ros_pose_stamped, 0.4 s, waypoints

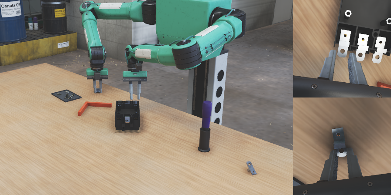R 384 -357 772, 0 0 -100, -78 63 0, 17. L 435 -24 841, 21 22 -95, 71 -70 0, 23. Camera 1588 1117 1479, -68 -63 -37, -68 73 1
right_pose: {position: {x: 0.3839, y: -0.3570, z: 0.7721}, orientation: {x: -0.431, y: 0.902, z: 0.000, w: 0.000}}
right_gripper: {position: 0.0170}
left_pose: {position: {x: 0.4350, y: -0.0245, z: 0.8412}, orientation: {x: -0.912, y: -0.380, z: -0.142, w: 0.061}}
left_gripper: {position: 0.0229}

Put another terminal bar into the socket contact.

right_pose: {position: {x: 0.3876, y: -0.3494, z: 0.7912}, orientation: {x: -0.431, y: 0.902, z: 0.000, w: 0.000}}
right_gripper: {position: 0.0000}
left_pose: {position: {x: 0.4862, y: 0.0296, z: 0.8807}, orientation: {x: -0.909, y: -0.392, z: -0.133, w: 0.054}}
left_gripper: {position: 0.0299}
